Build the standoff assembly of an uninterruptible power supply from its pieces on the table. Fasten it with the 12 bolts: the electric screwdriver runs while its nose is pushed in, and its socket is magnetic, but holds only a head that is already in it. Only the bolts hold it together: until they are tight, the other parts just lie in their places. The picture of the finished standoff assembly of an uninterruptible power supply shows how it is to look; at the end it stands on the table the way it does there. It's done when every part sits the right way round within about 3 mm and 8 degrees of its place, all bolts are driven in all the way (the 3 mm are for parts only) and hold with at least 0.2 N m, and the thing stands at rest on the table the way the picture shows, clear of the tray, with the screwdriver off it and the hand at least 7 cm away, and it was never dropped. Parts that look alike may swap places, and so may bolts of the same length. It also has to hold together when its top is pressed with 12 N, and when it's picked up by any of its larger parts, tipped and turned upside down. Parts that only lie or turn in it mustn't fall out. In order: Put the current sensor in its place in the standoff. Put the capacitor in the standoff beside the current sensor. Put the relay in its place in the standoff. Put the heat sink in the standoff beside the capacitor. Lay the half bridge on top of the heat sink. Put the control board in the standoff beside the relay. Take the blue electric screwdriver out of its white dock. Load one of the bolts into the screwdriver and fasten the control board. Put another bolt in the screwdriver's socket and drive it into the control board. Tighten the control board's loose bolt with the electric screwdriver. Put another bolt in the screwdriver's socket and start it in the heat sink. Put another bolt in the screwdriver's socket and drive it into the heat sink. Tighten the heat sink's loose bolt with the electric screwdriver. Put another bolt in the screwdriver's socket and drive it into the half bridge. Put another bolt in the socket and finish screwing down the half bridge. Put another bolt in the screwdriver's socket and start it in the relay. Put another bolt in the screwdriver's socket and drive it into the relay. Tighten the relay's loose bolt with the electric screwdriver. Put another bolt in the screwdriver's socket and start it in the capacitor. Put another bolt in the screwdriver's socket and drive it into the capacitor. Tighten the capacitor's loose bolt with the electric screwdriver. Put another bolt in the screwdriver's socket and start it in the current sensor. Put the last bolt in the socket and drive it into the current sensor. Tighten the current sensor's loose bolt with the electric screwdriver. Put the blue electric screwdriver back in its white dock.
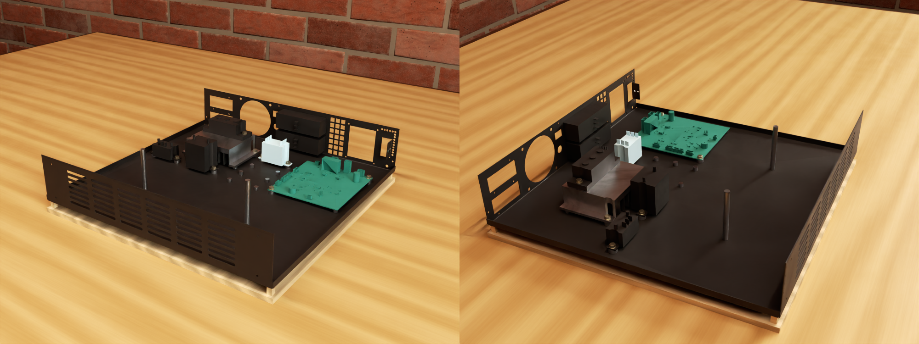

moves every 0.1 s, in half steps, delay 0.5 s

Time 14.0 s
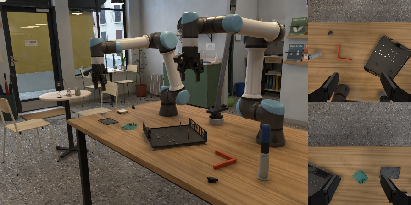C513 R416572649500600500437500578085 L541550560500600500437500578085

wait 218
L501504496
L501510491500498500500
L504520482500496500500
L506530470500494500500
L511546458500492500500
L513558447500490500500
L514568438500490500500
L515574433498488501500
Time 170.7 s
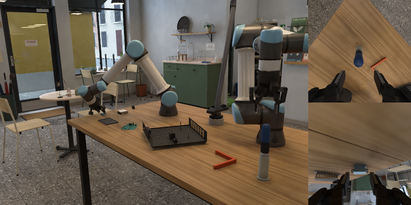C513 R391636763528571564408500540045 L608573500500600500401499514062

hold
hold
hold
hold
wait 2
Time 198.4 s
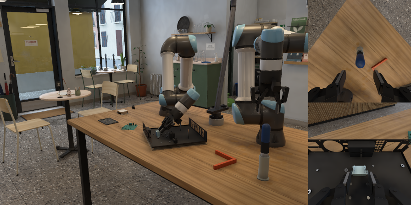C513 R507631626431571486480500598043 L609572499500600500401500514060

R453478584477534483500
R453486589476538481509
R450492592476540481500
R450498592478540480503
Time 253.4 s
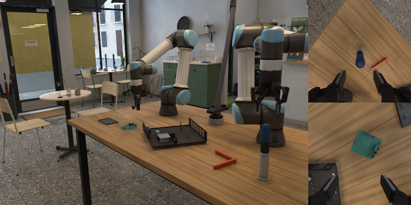C513 R468611681500600500482500598084 L609572499500600500401500514060

R469500600
R469498600
R472498601
R474500600
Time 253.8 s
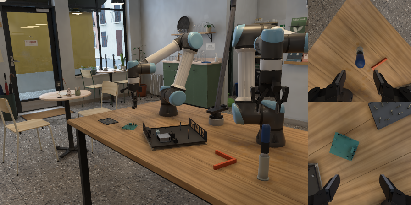C513 R462611703500600499481501598082 L609572499500600500401500514060

R474502602503502501500
R478504601
R486506598
R492510603
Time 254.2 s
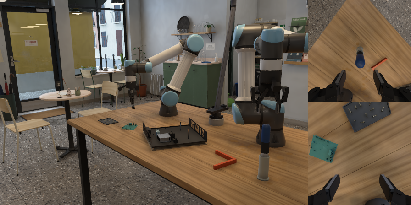C513 R456611725500600499482501598082 L609572499500600500401500514060

R495514601
R498518604
R502518603502502499503
R502518601
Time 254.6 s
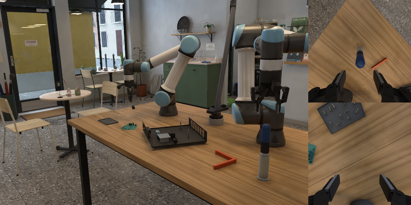C513 R451612747500600499483501599082 L609572499500600500401500514060

R502520603
R502518601
R502518601
R501518599
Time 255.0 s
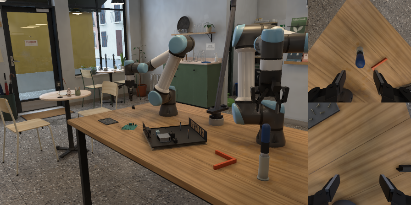C513 R450615769500600499483501599082 L609572499500600500401500514060

R502516590504502501500
R503516580
R500512561
R499506539
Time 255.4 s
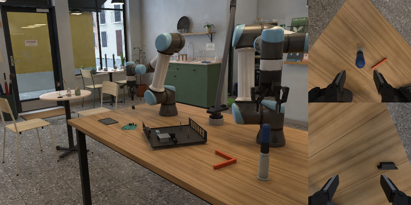C513 R451619792500600499484501599085 L609572499500600500401500514060

R500504523
hold
hold
hold
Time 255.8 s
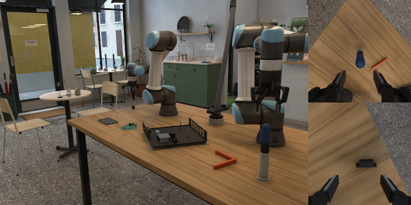C513 R452623810500600499485501599085 L609572499500600500401500514060

hold
hold
hold
hold
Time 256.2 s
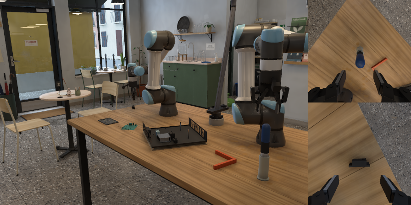C513 R452624814500600500485500599085 L609572499500600500401500514060

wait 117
R498502501501500496500
R496504501501500491497
R494508500503500480507
R491514499506498468504
R489520498506498458500
R486524496509500448490
R483526495511498441494
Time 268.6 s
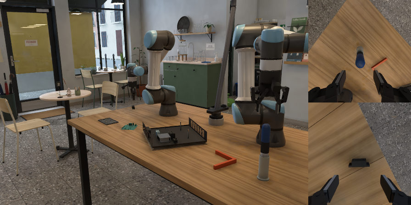C513 R451624814502600501485500599085 L609572499500600500401500514060

R482526496510498439495
R482526496510498439500
R483528495510498439497
R488526496508500444500
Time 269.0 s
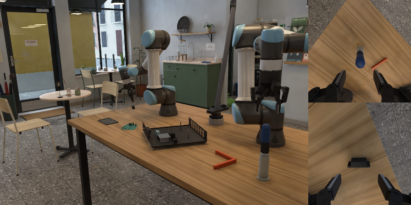C513 R449627814528596505484500599070 L609572499500600500401500514060

R493522498506500451500
R497518499506500462500
R502516499503500473500
R504510501501502485500
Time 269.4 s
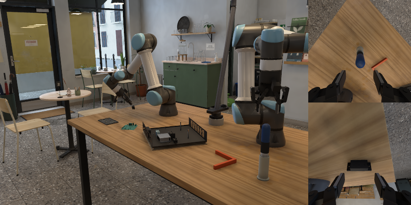C513 R445633813568572513482499598060 L609572499500600500401500514060

R506506500500502494503
R504502501499500498503
R501500502500500500495
hold
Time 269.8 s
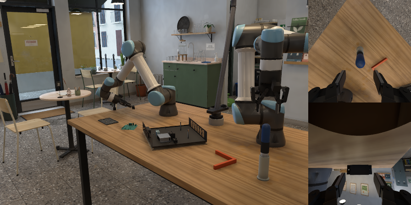C513 R444637812587546517481499598061 L609572499500600500401500514060

R500500500
hold
hold
hold
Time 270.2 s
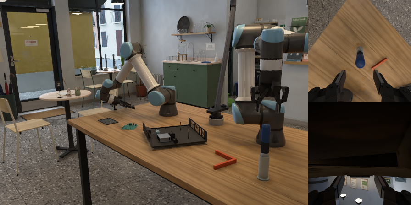C513 R445639812589542517481500598064 L609572499500600500401500514060

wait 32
R503502501
R507504502
R509504501
R509504501
R509504501
R507504502
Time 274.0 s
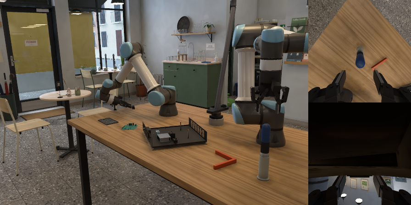C513 R445639812589542517482500598059 L609572499500600500401500514060

hold
R500500500
R500500500500500500473
R500500500
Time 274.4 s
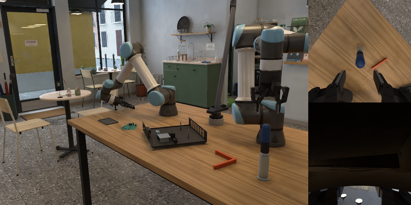C513 R446639813589542517482500598059 L609572499500600500401500514060

hold
hold
hold
hold
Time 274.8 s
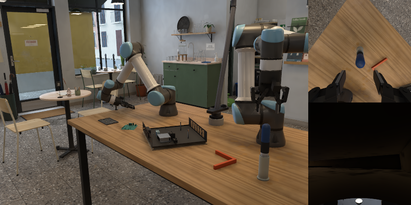C513 R447640813589542517482500598059 L609572499500600500401500514060

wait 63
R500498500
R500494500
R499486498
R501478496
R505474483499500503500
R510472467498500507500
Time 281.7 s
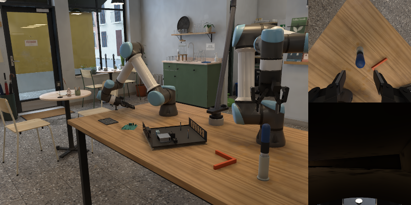C513 R447640813589542517482500598044 L609572499500600500401500514060

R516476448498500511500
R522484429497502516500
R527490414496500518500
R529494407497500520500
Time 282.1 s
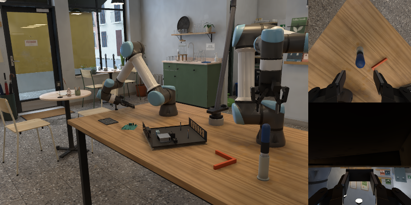C513 R447637813589542517482500598044 L609572499500600500401500514060

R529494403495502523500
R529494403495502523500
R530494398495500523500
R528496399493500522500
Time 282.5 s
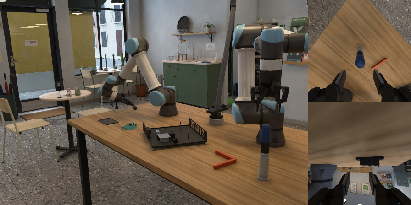C513 R451632801585549516482500598030 L609572499500600500401500514060

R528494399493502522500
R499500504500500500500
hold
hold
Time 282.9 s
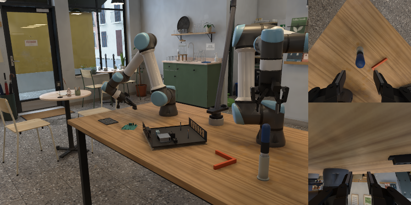C513 R457631780576563515481500598032 L609572499500600500401500514060

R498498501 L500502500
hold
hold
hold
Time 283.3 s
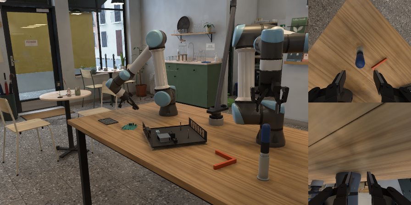C513 R461630767569571515480499598032 L609573499500600500401500514060

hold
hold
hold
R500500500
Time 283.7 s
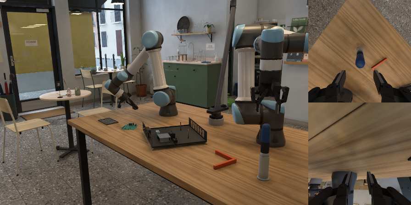C513 R460631769571569514481500598032 L609572499500600500401500514060

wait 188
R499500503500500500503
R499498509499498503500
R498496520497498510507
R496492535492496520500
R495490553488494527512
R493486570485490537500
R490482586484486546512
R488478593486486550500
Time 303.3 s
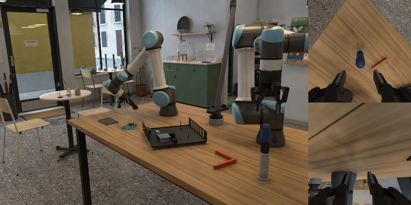C513 R460630770570570514480500598035 L609572499500600500401500514060

R488478593486486550509
R488484587489486548500
R489488576492486543504
R491492560495490534500
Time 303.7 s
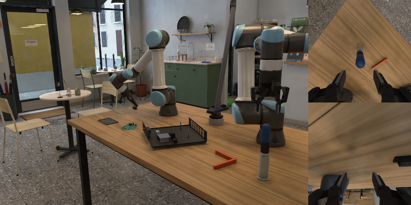C513 R459628782554583510475505597055 L609572499500600500401500514060

R494496544498492524500
R498502524498496513500
R499504509
R499504503501500502500
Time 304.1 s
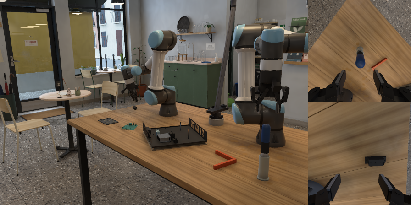C513 R456624802520598503464504593079 L609572499500600500401500514060

hold
hold
hold
hold
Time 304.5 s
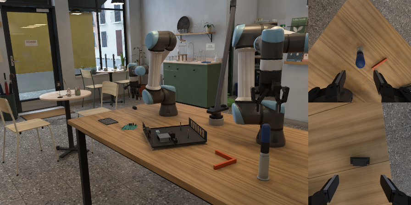C513 R455623812501600500458500591085 L609572499500600500401500514060

hold
hold
hold
hold
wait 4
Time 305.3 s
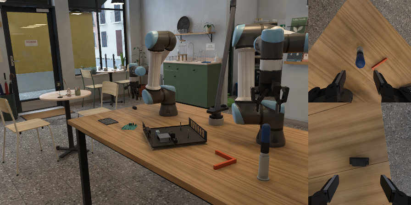C513 R455624812500600500458500591085 L609572499500600500401500514060

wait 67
R500500500500500500495
R499508498
R497516497500500500489
R495528498
R495536498500502500491
R497540497
R497536499
R497526499
R497516499
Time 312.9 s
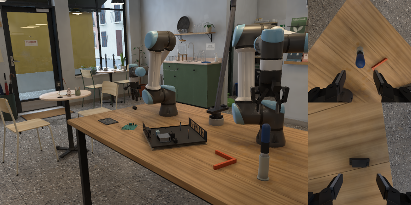C513 R455625812500600500458500591069 L609572499500600500401500514060

hold
R500500500500502500503
hold
R500500500500500500495
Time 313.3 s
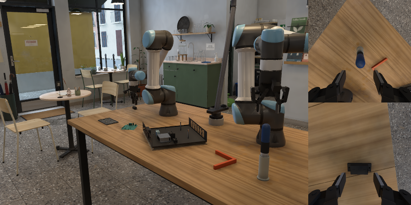C513 R454633811501600500458500591060 L609572499500600500401500514060

hold
hold
hold
hold
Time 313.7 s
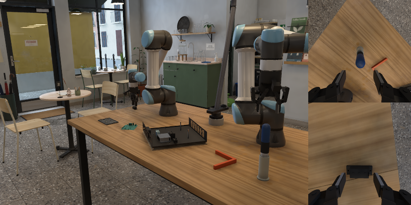C513 R454635811501600500459500591064 L609572499500600500401500514060

hold
hold
hold
hold
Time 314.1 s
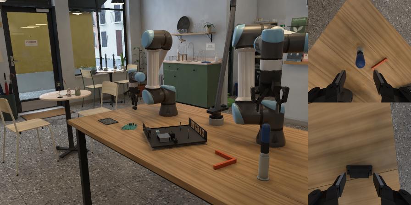C513 R454635811501600500459500591059 L609572499500600500401500514060

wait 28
R500502500
R500506500
R500512500
R500518500
R499518498
R501514497
R500508500
hold
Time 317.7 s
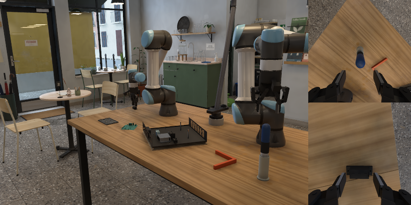C513 R454636811501600500459500591059 L609572499500600500401500514060

R500500500
R500498500500500500474
hold
R500500500
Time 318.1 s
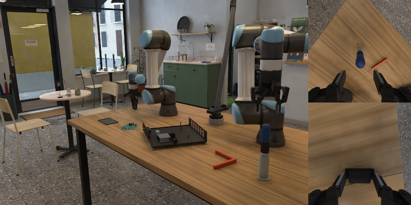C513 R454640811501600500459500591059 L609572499500600500401500514060

hold
hold
hold
hold
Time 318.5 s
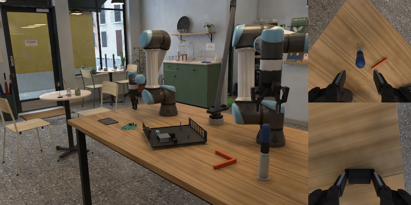C513 R454640811501600500459500591045 L609572499500600500401500514060

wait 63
R500498500
R500494500
R501484497
R502478493
R504472482
R509472465
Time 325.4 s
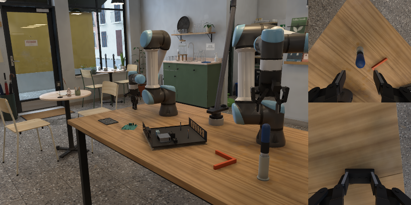C513 R454640811501600500459500591044 L609572499500600500401500514060

R514476444500502500500
R520484425
R523488414500502500500
R524492407499504498500
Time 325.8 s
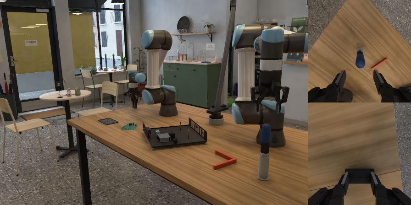C513 R454636810501600500459500591044 L609572499500600500401500514060

R524494400499504498500
R524494400
R523494403497502499500
R522494401497504499500
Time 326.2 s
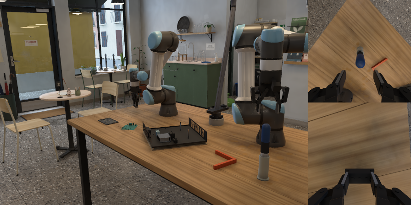C513 R458631796500600501460499592044 L609572499500600500401500514060

R524492400
R525494402497502499500
R524494400496504499500
R524492400
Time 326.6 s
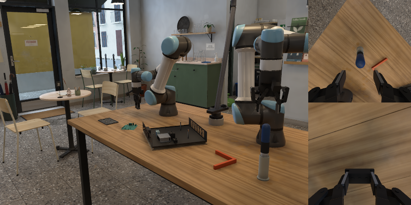C513 R463630774500600502462499593044 L609572499500600500401500514060

R524492400497502499500
R524492398
R522494401498504501500
R524494400
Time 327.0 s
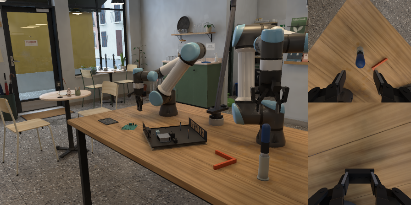C513 R469629752501600501465499594044 L609572499500600500401500514060

R524494400497502499500
R524494398497502499500
R524494398496504499500
R526494398496504499500
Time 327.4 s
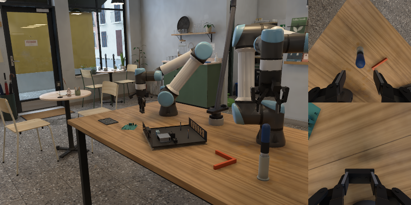C513 R474627730501600501466499594044 L609572499500600500401500514060

R527494397
R526494398497502499500
R524494400497504499500
R526494398
